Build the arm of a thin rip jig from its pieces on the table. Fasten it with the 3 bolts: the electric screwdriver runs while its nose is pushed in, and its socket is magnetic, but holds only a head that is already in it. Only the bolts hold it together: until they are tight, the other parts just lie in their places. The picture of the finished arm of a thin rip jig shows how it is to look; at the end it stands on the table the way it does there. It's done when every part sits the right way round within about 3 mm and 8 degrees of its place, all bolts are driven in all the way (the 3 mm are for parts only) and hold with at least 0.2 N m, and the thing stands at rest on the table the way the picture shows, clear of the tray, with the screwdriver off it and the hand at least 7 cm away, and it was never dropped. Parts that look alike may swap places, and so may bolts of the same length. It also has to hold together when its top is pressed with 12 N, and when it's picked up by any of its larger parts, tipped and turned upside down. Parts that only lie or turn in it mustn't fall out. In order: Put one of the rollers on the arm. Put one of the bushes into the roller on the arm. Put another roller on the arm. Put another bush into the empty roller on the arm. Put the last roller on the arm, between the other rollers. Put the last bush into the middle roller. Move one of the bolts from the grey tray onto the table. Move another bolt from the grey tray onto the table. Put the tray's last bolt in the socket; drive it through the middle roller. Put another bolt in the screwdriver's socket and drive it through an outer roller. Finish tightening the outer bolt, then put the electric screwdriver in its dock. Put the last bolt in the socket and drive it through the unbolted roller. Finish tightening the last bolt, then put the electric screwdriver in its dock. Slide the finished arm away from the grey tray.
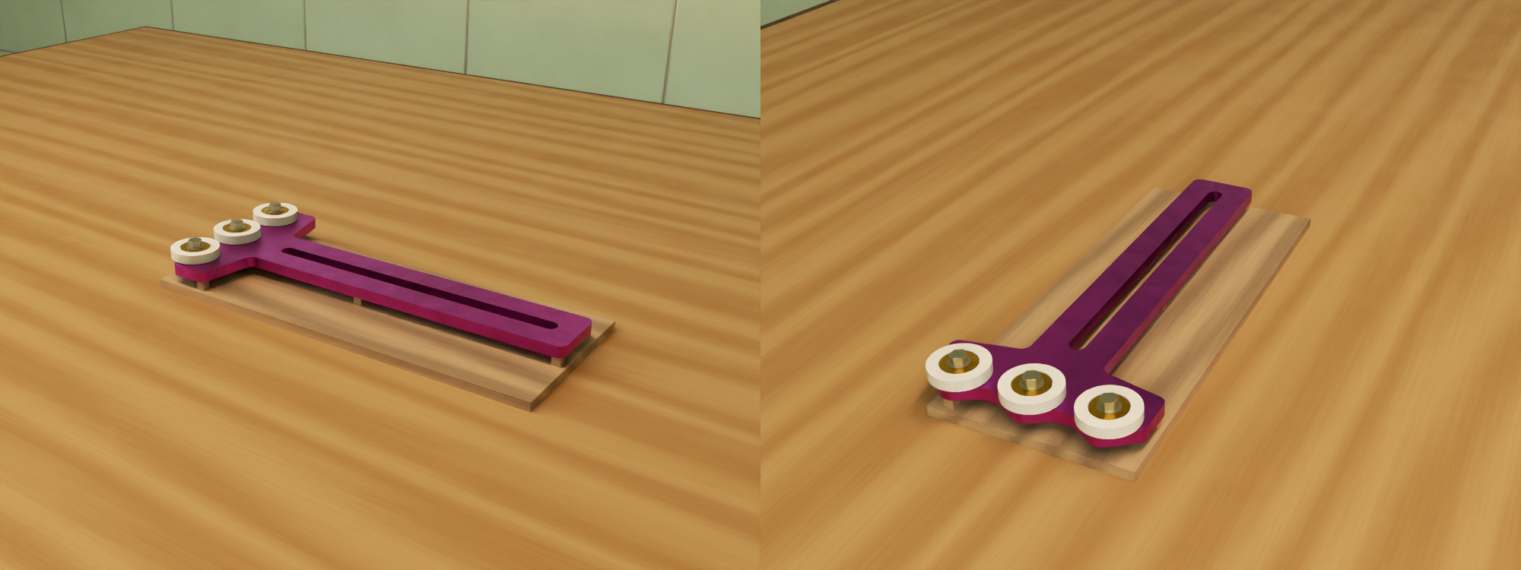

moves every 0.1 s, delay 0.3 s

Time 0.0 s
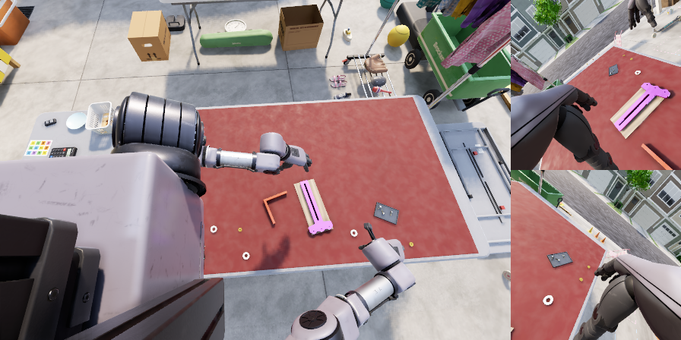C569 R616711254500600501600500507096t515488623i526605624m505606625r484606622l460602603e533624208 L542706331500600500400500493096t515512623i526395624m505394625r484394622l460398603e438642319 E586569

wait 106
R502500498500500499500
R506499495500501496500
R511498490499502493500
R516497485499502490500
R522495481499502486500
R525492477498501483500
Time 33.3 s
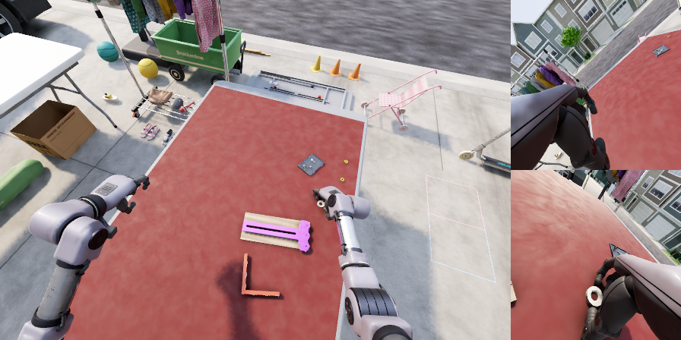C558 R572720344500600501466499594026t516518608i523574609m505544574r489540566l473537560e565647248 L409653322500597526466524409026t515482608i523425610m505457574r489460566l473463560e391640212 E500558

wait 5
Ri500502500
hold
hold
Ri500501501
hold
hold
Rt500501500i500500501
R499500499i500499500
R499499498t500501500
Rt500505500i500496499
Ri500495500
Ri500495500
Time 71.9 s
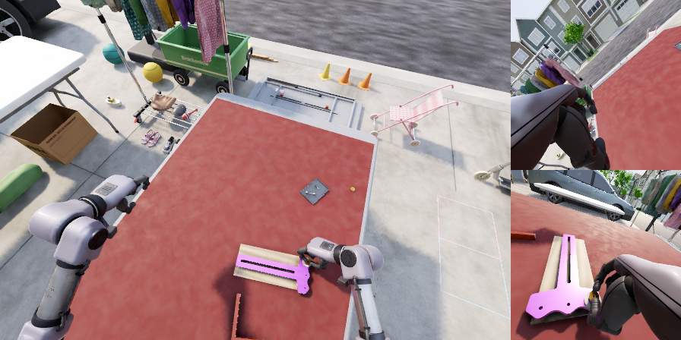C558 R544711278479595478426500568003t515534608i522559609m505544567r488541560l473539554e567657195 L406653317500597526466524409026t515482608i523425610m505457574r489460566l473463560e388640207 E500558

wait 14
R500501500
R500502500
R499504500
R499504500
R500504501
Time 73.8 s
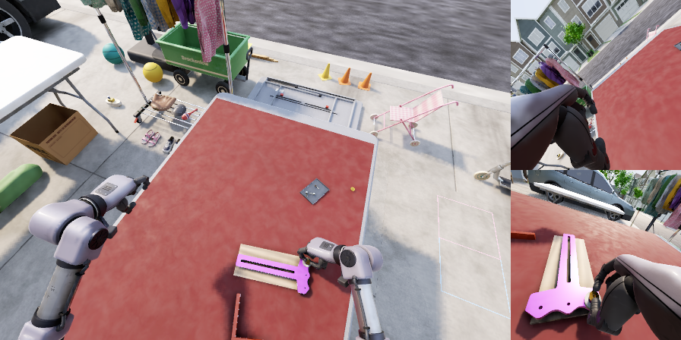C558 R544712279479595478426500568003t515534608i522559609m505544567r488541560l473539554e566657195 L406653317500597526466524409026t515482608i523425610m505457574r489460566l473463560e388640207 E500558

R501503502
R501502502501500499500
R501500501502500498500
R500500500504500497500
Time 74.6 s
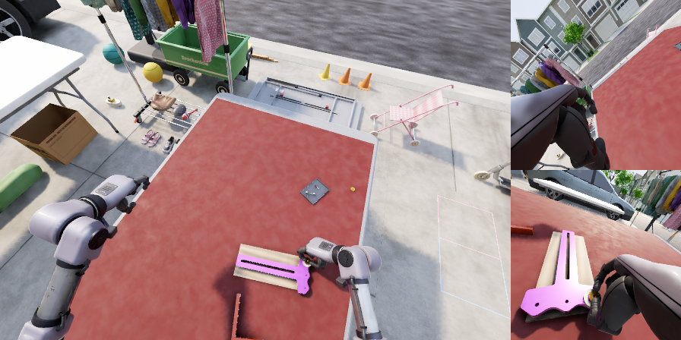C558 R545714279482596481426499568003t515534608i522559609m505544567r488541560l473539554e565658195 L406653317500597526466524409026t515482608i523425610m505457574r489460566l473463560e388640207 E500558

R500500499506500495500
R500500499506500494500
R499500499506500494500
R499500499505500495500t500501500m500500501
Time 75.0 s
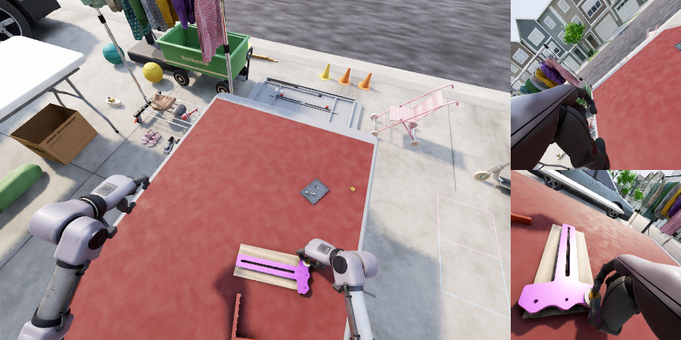C558 R545714280490599490426499568002t516534608i522559609m505544567r488541560l473539554e560658191 L406653317500597526466524409026t515482608i523425610m505457574r489460566l473463560e388640207 E500558

R500500499504500496500i500499500
R499500498r500500501l500500501
R498500498m500500501
Rm500500502r500500502
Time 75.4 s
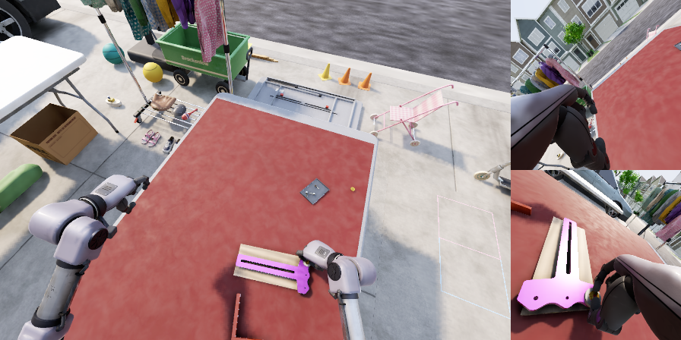C558 R545714279498600499426499568001t516535608i522558609m505544567r488541560l473539554e555657187 L406653317500597526466524409026t515482608i523425610m505457574r489460566l473463560e388640207 E500558

R499500499t500499500i500501500m500500502l500499501
Rm500500502r500499502l500499502
Ri500501501m500500502
Rr500499502l500500502
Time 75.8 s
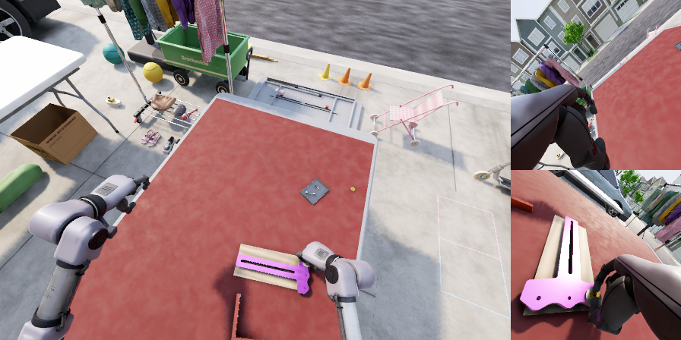C558 R545714279500600500426499568000t516535608i522557609m505544569r488541561l473539555e553657185 L406653317500597526466524409026t515482608i523425610m505457574r489460566l473463560e388640207 E500558

Rm500500502
hold
hold
Rr500500501
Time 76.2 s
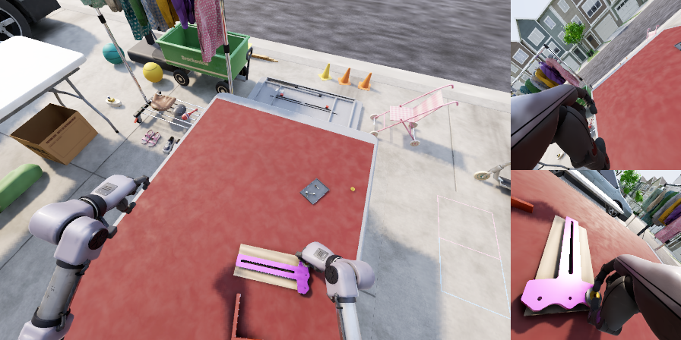C558 R544714279500600500426499568002t516534608i522559609m505544571r489540563l473538557e553657185 L406653317500597526466524409026t515482608i523425610m505457574r489460566l473463560e388640207 E500558

Rl500500501
Rt500499501i500501500m500500501
Rt500498501i500502500
Rt500496500i500504500m500500501r500500501
Rt500496500i500504500m500500501l500499501
hold
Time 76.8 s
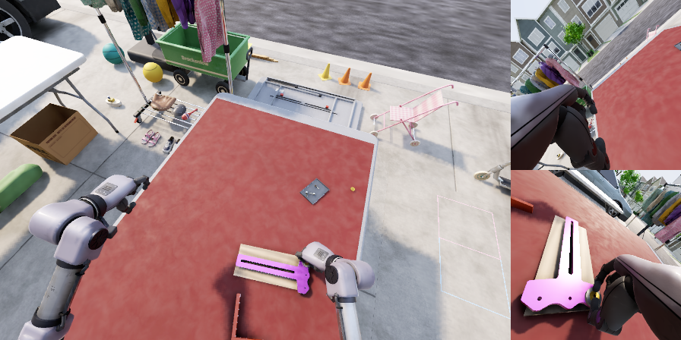C558 R544714279500600500426499568003t515534608i522559609m505544573r489540565l473538559e553657185 L406653317500597526466524409026t515482608i523425610m505457574r489460566l473463560e388640207 E500558

hold
hold
hold
hold
hold
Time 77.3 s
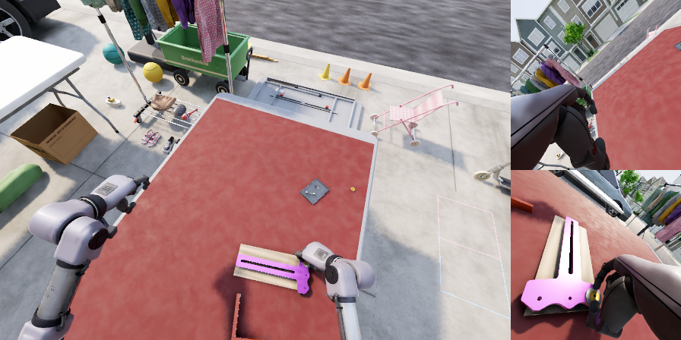C558 R544714279500600500426499568009t515530608i522563609m505544574r489540566l473537560e553657185 L406653317500597526466524409026t515482608i523425610m505457574r489460566l473463560e388640207 E500558

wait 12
R500499500
R500498500
R501496500
R504494500
R506493501
R507494501
R505496501
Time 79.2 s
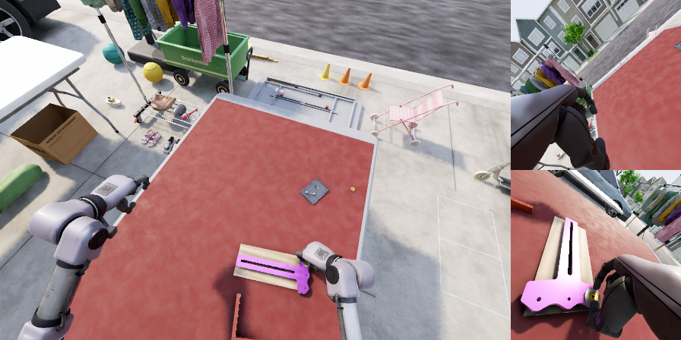C558 R545713279500600500427499568009t515530608i522563609m505544574r489540566l473537560e553657185 L406653317500597526466524409026t515482608i523425610m505457574r489460566l473463560e388640207 E500558

hold
R501500500
hold
hold
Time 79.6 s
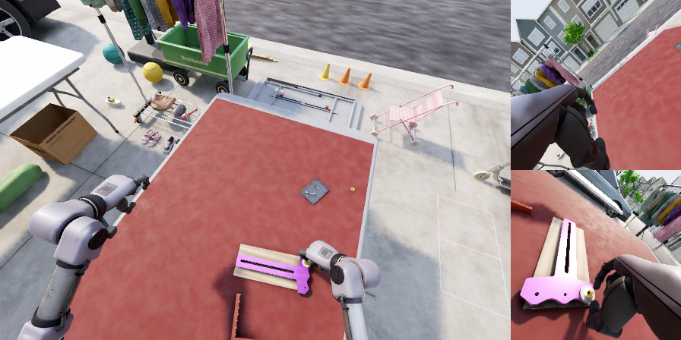C558 R547710279500600500426499568009t515530608i522563609m505544574r489540566l473537560e557657185 L406653317500597526466524409026t515482608i523425610m505457574r489460566l473463560e388640207 E500558

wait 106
R500498500
R500496500
R502494499500499500500
R505493497500498500500
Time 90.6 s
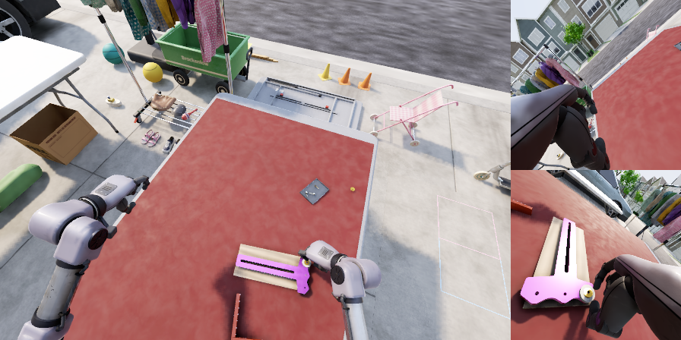C558 R547710279500600500426499568009t515530608i522563609m505544574r489540566l473537560e557657185 L406653317500597526466524409026t515482608i523425610m505457574r489460566l473463560e388640207 E500558

R510492493500497500500
R515491489500495500500
R521491484500493500500
R525492481500491501500t500499500i500501500
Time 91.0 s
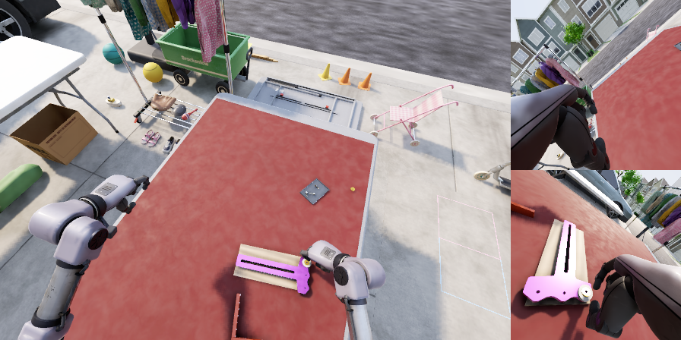C558 R549708278500600500425499566009t515530608i522563609m505544574r489540566l473537560e559657185 L406653317500597526466524409026t515482608i523425610m505457574r489460566l473463560e388640207 E500558

R531494477499488501500t500496500i500504500
R535495475499487500500t500492501i501508500
R538497473500487500500t500490500i501510500
R538498472500487501500
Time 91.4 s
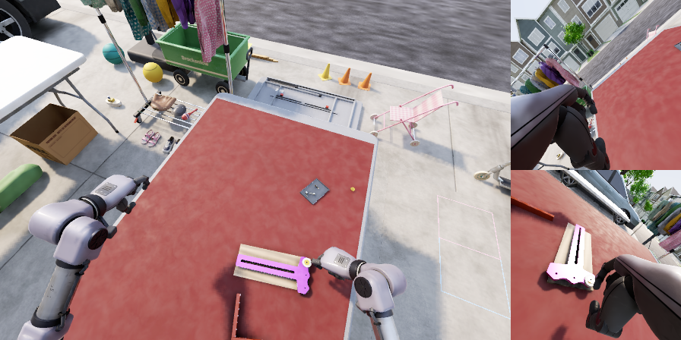C558 R558704271499600500418499557010t515529608i522564609m505544574r489540566l473537560e576653179 L406653317500597526466524409026t515482608i523425610m505457574r489460566l473463560e388640207 E500558

R534498475500488501500
R529498479500489500500
R524499482500491500500t500499500
R519499486499493500500
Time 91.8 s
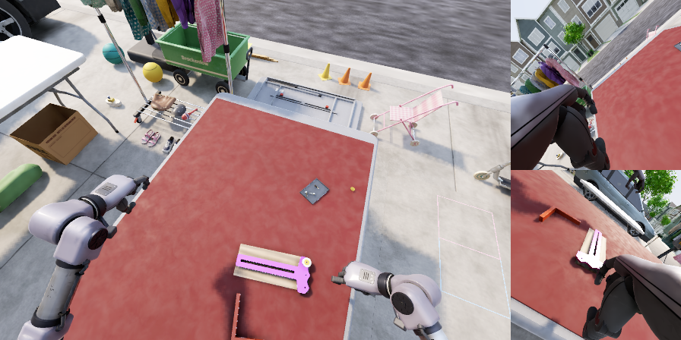C558 R575702259500600500408500539025t515519608i523574609m505544574r489540566l473537560e606635175 L406653317500597526466524409026t515482608i523425610m505457574r489460566l473463560e388640207 E500558

R512499491499496500500
R507499494500497501500
hold
R502500499
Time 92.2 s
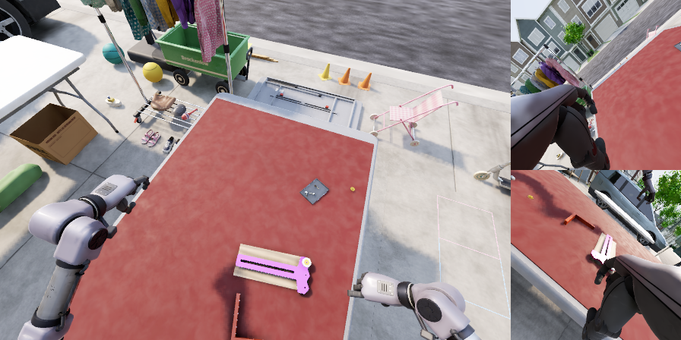C558 R584702252500600500404500527026t515518608i523575609m505544574r489540566l473537560e623617178 L406653317500597526466524409026t515482608i523425610m505457574r489460566l473463560e388640207 E500558

hold
hold
hold
hold
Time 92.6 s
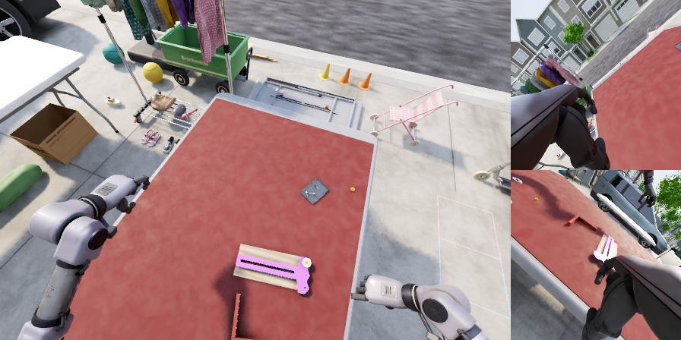C558 R586702251499600500403499526026t515518608i523575609m505544574r489540566l473537560e626613179 L406653317500597526466524409026t515482608i523425610m505457574r489460566l473463560e388640207 E500558

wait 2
B498503497
B493511489
B487520479
B481530469
B476539461
B473545454
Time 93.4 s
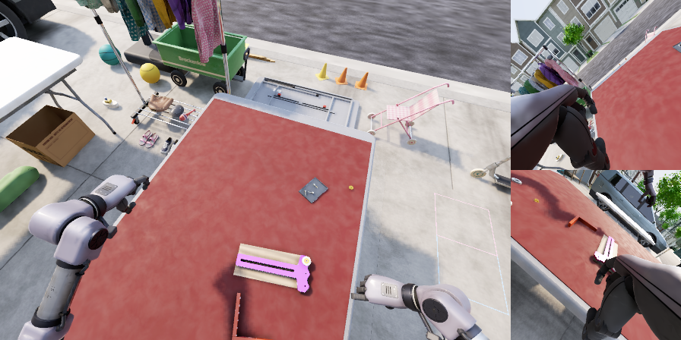C558 R592696252499600500404499527026t515518608i523575609m505544574r489540566l473537560e632608182 L413648320500597526466525409026t515482608i523425610m505457574r489460566l473463560e394635210 E500558

B470550448
B469553446
B467556443
B468555444
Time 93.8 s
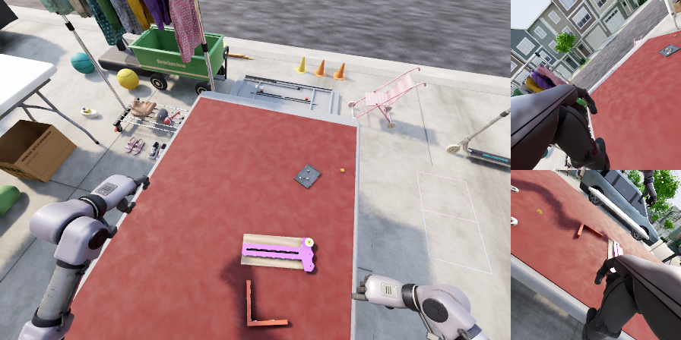C558 R586699251499600500404499528026t515518608i523575609m505544574r489540566l473537560e627610182 L409650322500597526464524410026t515482608i523425610m505457574r489460566l473463560e390637212 E500558

R500500501 B469554445
B471549450
B473543455
B477537462
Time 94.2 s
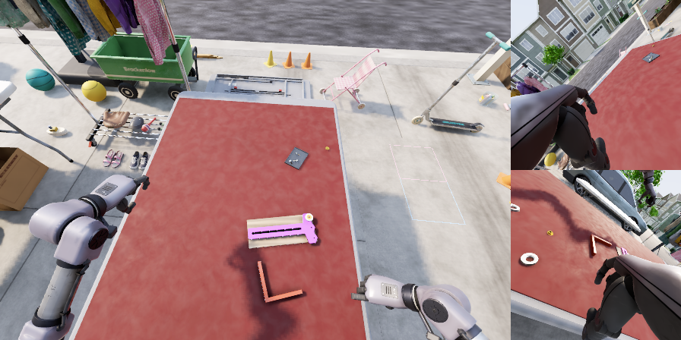C558 R586698249499600500404499529026t515518608i523575609m505544574r489540566l473537560e627609181 L408650321500597526463524410026t515482608i523425610m505457574r489460566l473463560e389636211 E500558

B483529470
B488520479
B493510489
hold
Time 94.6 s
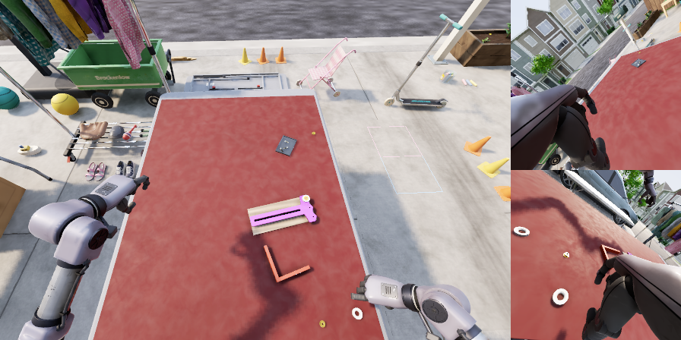C559 R588701241499600500404499529026t515518608i523575609m505544574r489540566l473537560e628612171 L410652313500597526464524410026t515482608i523425610m505457574r489460566l473463560e391639204 E500558

hold
hold
hold
hold
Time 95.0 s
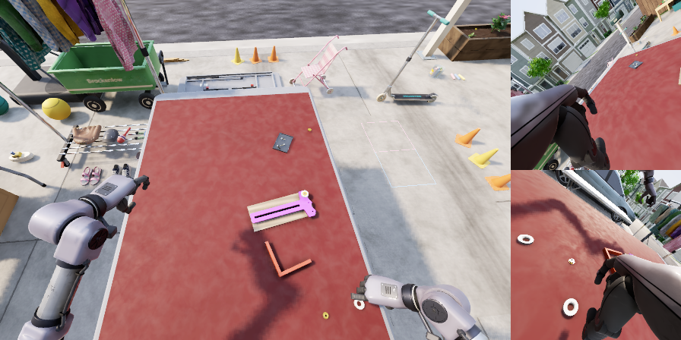C558 R588697255499600500404499527026t515518608i523575609m505544574r489540566l473537560e628608183 L409648323500597526466524409026t515482608i523425610m505457574r489460566l473463560e390635213 E500558

hold
hold
hold
hold
hold
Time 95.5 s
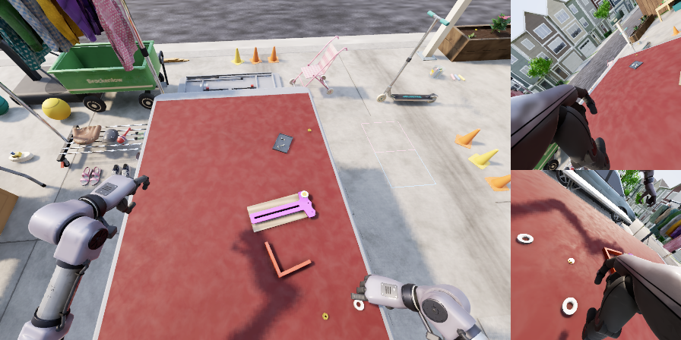C558 R589699256499600500403499526026t515518608i523575609m505544574r489540566l473537560e629610184 L409650322500597526466524409026t515482608i523425610m505457574r489460566l473463560e391637212 E500558

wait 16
R500502499
R500507498
R500513496
R500521494
R500526493
R500526493
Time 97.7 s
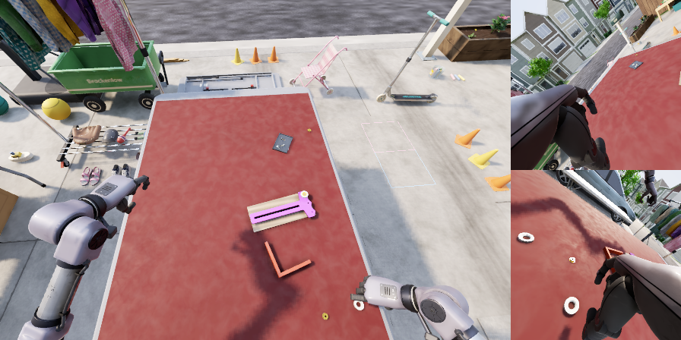C558 R589701255499600500403499526026t515518608i523575609m505544574r489540566l473537560e627612183 L409650322500597526466524409026t515482608i523425610m505457574r489460566l473463560e391637212 E500558

R500523495
R501517498
R500512499
R501509500
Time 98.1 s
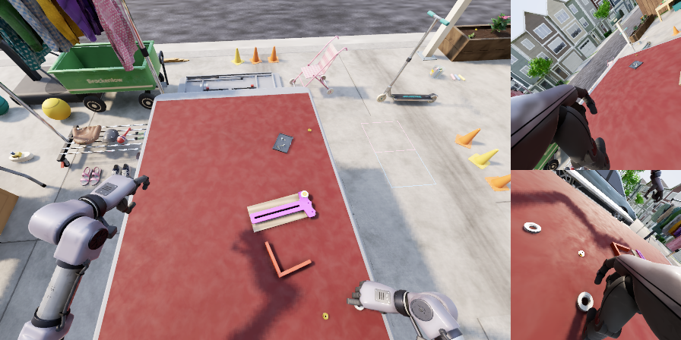C558 R589712252499600500403499526026t515518608i523575609m505544574r489540566l473537560e619622179 L409650322500597526466524409026t515482608i523425610m505457574r489460566l473463560e391637212 E500558

R500507500
R500504500
R500502500
hold
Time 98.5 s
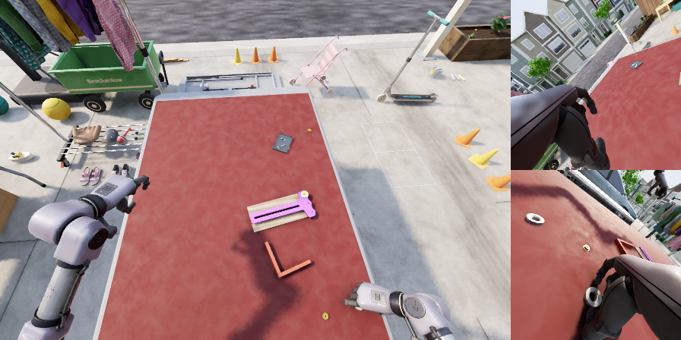C558 R589717252499600500403499526026t515518608i523575609m505544574r489540566l473537560e613628179 L409650322500597526466524409026t515482608i523425610m505457574r489460566l473463560e391637212 E500558

hold
hold
hold
Ri500501501
Rt500500501
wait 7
Rt500499501
Rt500501500i500499500
R500501499
R500500499t500502500i500498500
Rt500505500i499495500
Rt500505500
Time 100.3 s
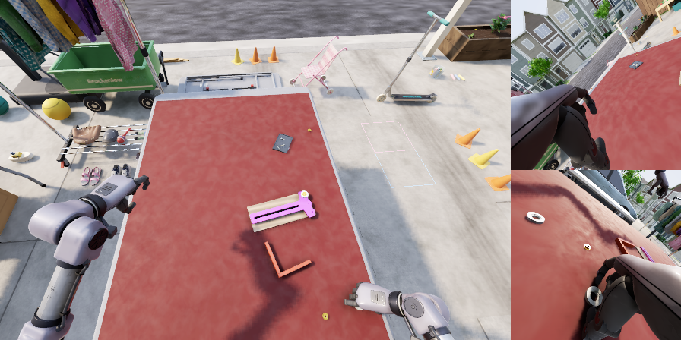C558 R589718252499600500403499526026t515518608i523575610m505544574r489540566l473537560e613629179 L409650322500597526466524409026t515482608i523425610m505457574r489460566l473463560e391637212 E500558

Ri499495500
Rt500502500i499495500
Ri499495500
Rt500498500i500499500
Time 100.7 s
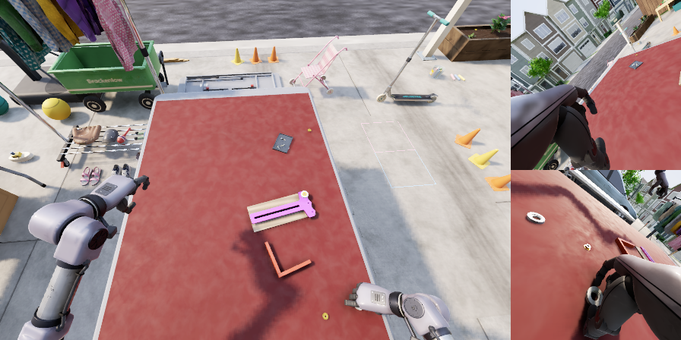C558 R589718252499600500403499526019t515523608i523570609m505544574r489540566l473537560e613629179 L409650322500597526466524409026t515482608i523425610m505457574r489460566l473463560e391637212 E500558

Rt500501499i500498499m500500499r500500499l500501499
Rt501503499i500497498m500500497r500500497l500500497
hold
Rt501505499i500495499m500500497r500500497l500500497
Rm500500497r500500497
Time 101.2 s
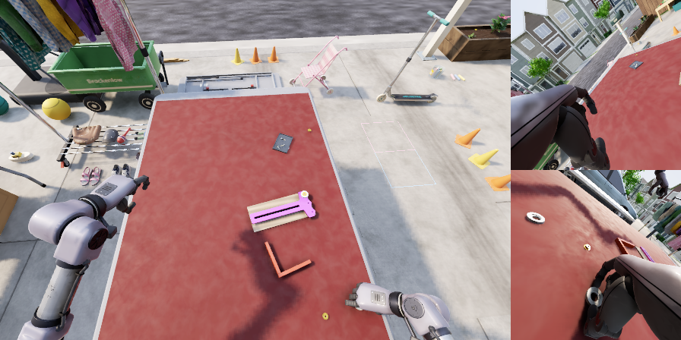C558 R589718252499600500403499526017t515523608i523567609m505544574r489540565l473538559e613629179 L409650322500597526466524409026t515482608i523425610m505457574r489460566l473463560e391637212 E500558

Rm500500497l500500498
Rm500500497r500500497l500500498
Rt500504499m500500497l500500498
Rm500500497r500501497l500501498
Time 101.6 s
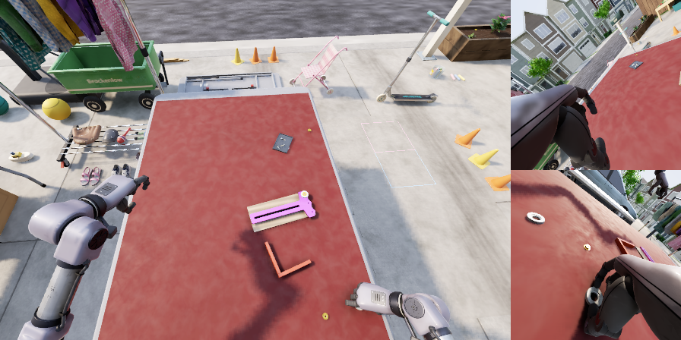C558 R589717252499600500403499526015t516524608i523566609m505544569r489540561l473538556e613628179 L409650322500597526466524409026t515482608i523425610m505457574r489460566l473463560e391637212 E500558

Rm500500497l500501498
hold
Rm500501498r500501499l500501499
hold
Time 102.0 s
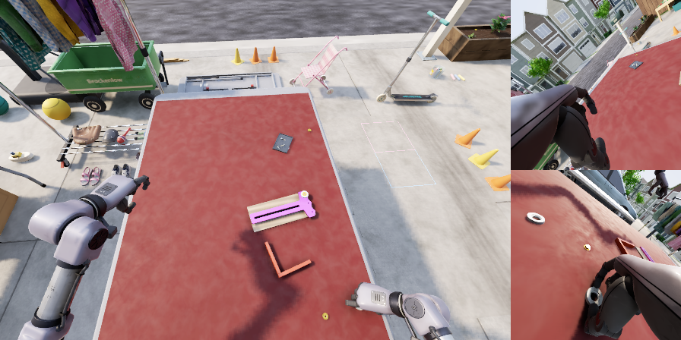C558 R589717252499600500403499526015t515525608i523566610m505544566r488541558l473538553e613628179 L409650322500597526466524409026t515482608i523425610m505457574r489460566l473463560e391637212 E500558

Rr500502499l500501499
Rl500501499
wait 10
R500500500
R500499500i500495498
R500497500
R500494500
R500492500
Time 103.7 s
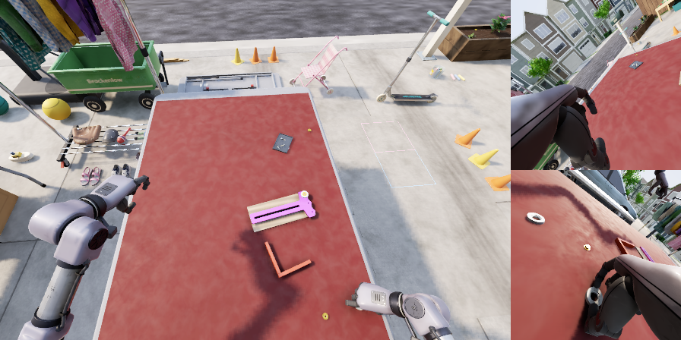C558 R589717252499600500403499526016t515525608i523566610m505545563r488543556l472540551e613628179 L409650322500597526466524409026t515482608i523425610m505457574r489460566l473463560e391637212 E500558

R500490500
R500488502
R501486505500501500500
R501485509501502500500
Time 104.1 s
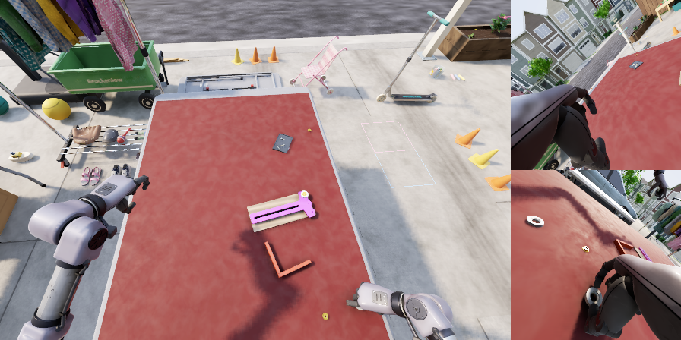C558 R589715252499600500403499526015t515525608i523566610m505545563r488543556l472540551e615626179 L409650322500597526466524409026t515482608i523425610m505457574r489460566l473463560e391637212 E500558

R501484512501502499500
R501483515501502499500
R501483519501503499500
R501482522501504499500
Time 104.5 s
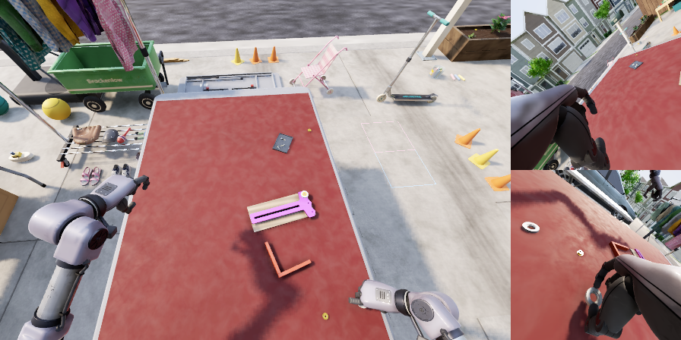C558 R589709254499600501404499527015t515525608i523566610m505545563r488543556l472540551e620621180 L409650322500597526466524409026t515482608i523425610m505457574r489460566l473463560e391637212 E500558

R500483524501504499500
R499484525501504499500
R499484525501505499500
R498485526501505499500
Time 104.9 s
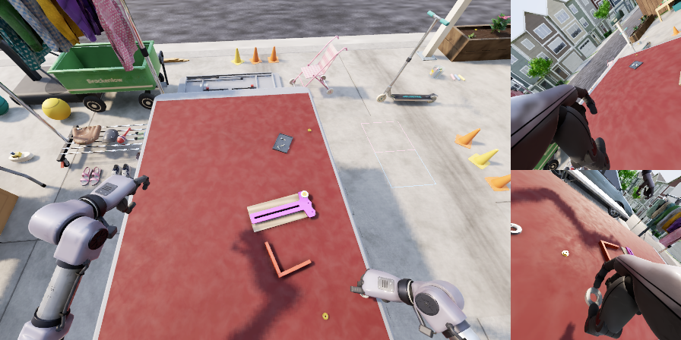C558 R590701262501600502405501532015t515525608i523566610m505545563r488543556l472540551e624618184 L409650322500597526466524409026t515482608i523425610m505457574r489460566l473463560e391637212 E500558

R497486526501504499500
R496487526501504500500
R495489527501504500500
R495491527501504500500
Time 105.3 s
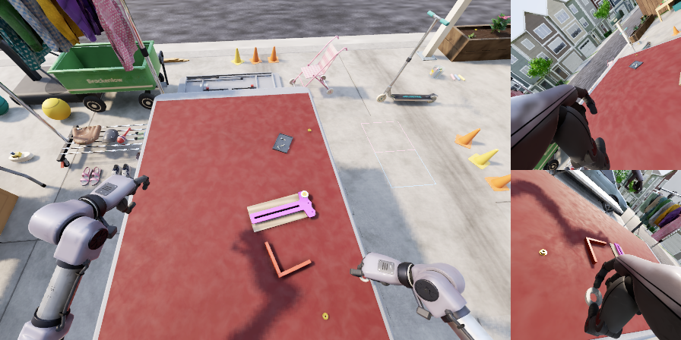C558 R590694273503600503408502538015t515525608i523566610m505545563r488543556l472540551e623621189 L409650322500597526466524409026t515482608i523425610m505457574r489460566l473463560e391637212 E500558

R493491527500504500500
R493493528500504500500
R492495529500504500500
R490497528500504500500
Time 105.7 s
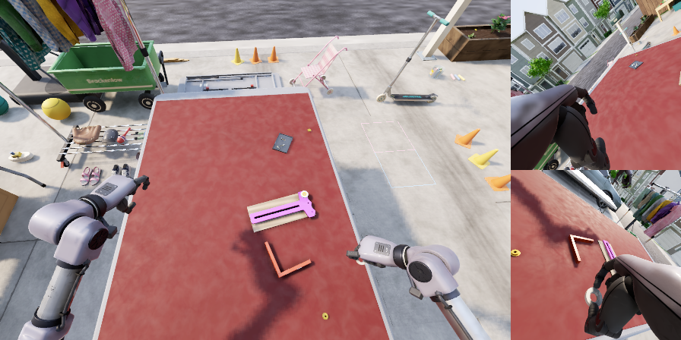C558 R587689285503600504410501544015t515525608i523566610m505545563r488543556l472540551e617629195 L409650322500597526466524409026t515482608i523425610m505457574r489460566l473463560e391637212 E500558

R488499528500503500500
R488501527500503500500
R488502527500503500500
R487504527500503500500
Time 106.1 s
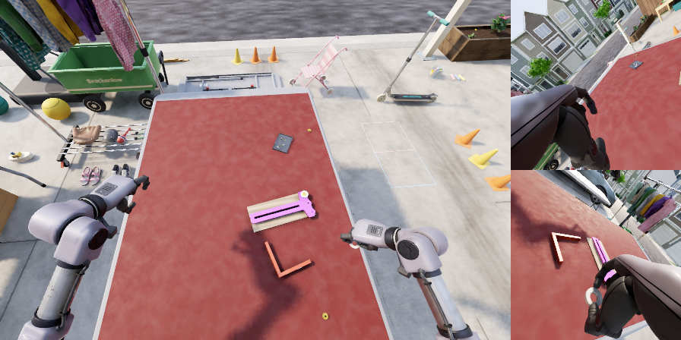C558 R584687297503600503413501549015t515525608i523565610m505545563r488543556l472540551e606639206 L409650322500597526466524409026t515482608i523425610m505457574r489460566l473463560e391637212 E500558

R487506526500502500500
R486508526500502501500
R486509526500502501500
R486509525499502500500
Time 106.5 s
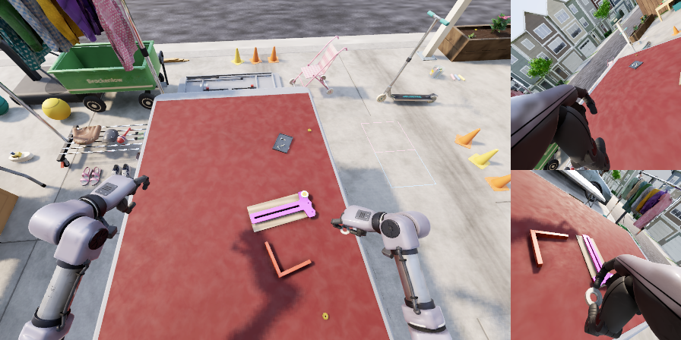C558 R578688309502600503415500553015t515525608i523565610m505545563r488543556l472540551e593646218 L409650322500597526466524409026t515482608i523425610m505457574r489460566l473463560e391637212 E500558

R485509524499502500500
R484510523
R484510522500501500500
R486510520500501500500
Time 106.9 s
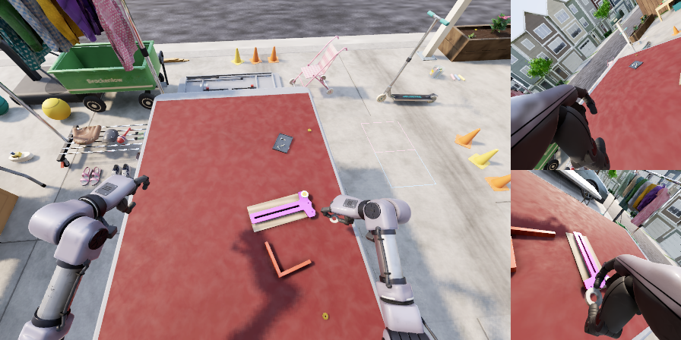C558 R572692321501600501417500555015t515525608i523565610m505545563r488543556l472540551e582648230 L409650322500597526466524409026t515482608i523425610m505457574r489460566l473463560e391637212 E500558

R488509517500501500500
R490507513
R492505511500501500500
R494503508
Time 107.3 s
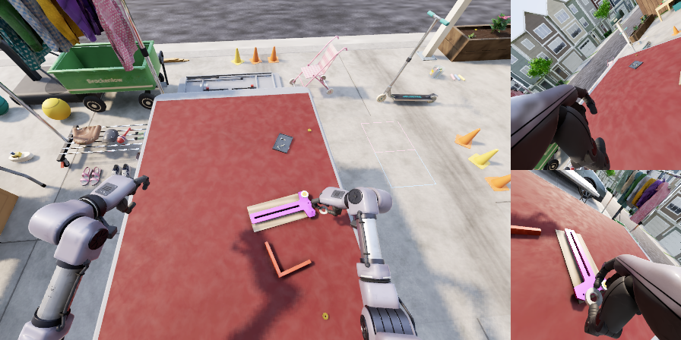C558 R565696330500600501418500557015t515525608i523565610m505545563r488543556l472540551e572647240 L409650322500597526466524409026t515482608i523425610m505457574r489460566l473463560e391637212 E500558

R496502505
R499502502
hold
hold
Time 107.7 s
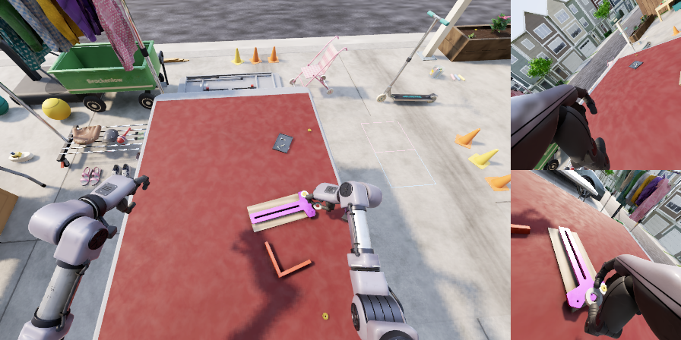C558 R562699335500600500418500557015t515525608i523565610m505545563r488543556l472540551e568645245 L409650322500597526466524409026t515482608i523425610m505457574r489460566l473463560e391637212 E500558

R500499500
hold
hold
hold
